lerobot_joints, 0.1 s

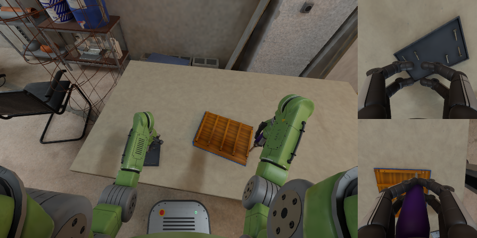R joints 30 -29 85 55 122 144 -67, 405 -384 934, -2 1 -100, -94 34 2, 0, tips 20 -5 142, 18 7 144, -18 11 145, -18 -19 146. L joints -7 -18 49 66 138 118 116, 456 160 788, 2 4 -100, -85 52 1, 11, tips 18 13 130, 18 -14 130, -18 -13 130, -18 13 130. Torso joints 739. Base. Head 0 56. Camera 104 -1 1573, 56 0 -83, 0 -100 0
{"right_j1.pos": 29.8, "right_j2.pos": -29.1, "right_j3.pos": 84.8, "right_j4.pos": 54.7, "right_j5.pos": 122.3, "right_j6.pos": 144.5, "right_j7.pos": -67.4, "right_grip.pos": 0, "right_thumb_x.pos": 20.1, "right_thumb_y.pos": -5.0, "right_thumb_z.pos": 142.4, "right_index_x.pos": 18.4, "right_index_y.pos": 6.5, "right_index_z.pos": 143.9, "right_middle_x.pos": -18.4, "right_middle_y.pos": 11.0, "right_middle_z.pos": 144.9, "right_ring_x.pos": -18.4, "right_ring_y.pos": -18.6, "right_ring_z.pos": 146.4, "left_j1.pos": -7.1, "left_j2.pos": -18.0, "left_j3.pos": 48.8, "left_j4.pos": 66.0, "left_j5.pos": 138.0, "left_j6.pos": 118.3, "left_j7.pos": 115.6, "left_grip.pos": 9, "left_thumb_x.pos": 18.5, "left_thumb_y.pos": 13.4, "left_thumb_z.pos": 130.5, "left_index_x.pos": 18.4, "left_index_y.pos": -13.9, "left_index_z.pos": 130.3, "left_middle_x.pos": -18.4, "left_middle_y.pos": -13.5, "left_middle_z.pos": 130.3, "left_ring_x.pos": -18.4, "left_ring_y.pos": 13.4, "left_ring_z.pos": 130.3, "t1.pos": 738.7, "forward.pos": 0.0, "left.pos": 0.0, "turn_left.pos": 0.0, "pan.pos": 0.0, "tilt.pos": 56.0}

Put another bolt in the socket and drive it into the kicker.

{"right_j1.pos": 29.7, "right_j2.pos": -29.0, "right_j3.pos": 84.6, "right_j4.pos": 54.9, "right_j5.pos": 122.5, "right_j6.pos": 144.3, "right_j7.pos": -67.2, "right_grip.pos": 0, "right_thumb_x.pos": 18.4, "right_thumb_y.pos": 4.1, "right_thumb_z.pos": 137.0, "right_index_x.pos": 18.4, "right_index_y.pos": -15.2, "right_index_z.pos": 131.7, "right_middle_x.pos": -18.4, "right_middle_y.pos": -12.3, "right_middle_z.pos": 132.3, "right_ring_x.pos": -18.4, "right_ring_y.pos": 10.1, "right_ring_z.pos": 132.9, "left_j1.pos": -7.1, "left_j2.pos": -17.9, "left_j3.pos": 48.8, "left_j4.pos": 65.9, "left_j5.pos": 138.0, "left_j6.pos": 118.2, "left_j7.pos": 115.7, "left_grip.pos": 9, "left_thumb_x.pos": 18.5, "left_thumb_y.pos": 13.4, "left_thumb_z.pos": 130.5, "left_index_x.pos": 18.4, "left_index_y.pos": -14.0, "left_index_z.pos": 130.3, "left_middle_x.pos": -18.4, "left_middle_y.pos": -14.2, "left_middle_z.pos": 130.0, "left_ring_x.pos": -18.4, "left_ring_y.pos": 14.1, "left_ring_z.pos": 130.0, "t1.pos": 738.8, "forward.pos": -0.2, "left.pos": -0.1, "turn_left.pos": 0.0, "pan.pos": 0.0, "tilt.pos": 56.0}
